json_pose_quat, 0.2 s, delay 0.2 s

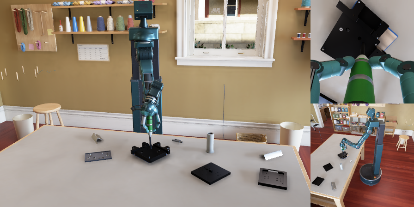R 557 32 910, 3 1 -100, -76 64 -2, 24, tips 0 -22 150, 17 10 150, -18 10 150. Base. Camera 2075 70 1548, -95 0 -30, 1 100 -3
{"arm": {"position": [0.557, 0.032, 0.910], "rotation": [0.016, -0.422, 0.906, -0.004], "gripper": 0.024, "thumb": [0.000, -0.022, 0.150], "index": [0.017, 0.010, 0.150], "middle": [-0.018, 0.010, 0.150]}, "base": [0.000, 0.000, 0.000]}

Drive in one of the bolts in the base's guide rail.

{"arm": {"position": [0.556, 0.032, 0.903], "rotation": [0.013, -0.419, 0.908, -0.003], "gripper": 0.010, "thumb": [0.000, -0.002, 0.140], "index": [-0.011, -0.001, 0.133], "middle": [0.010, -0.004, 0.131]}}
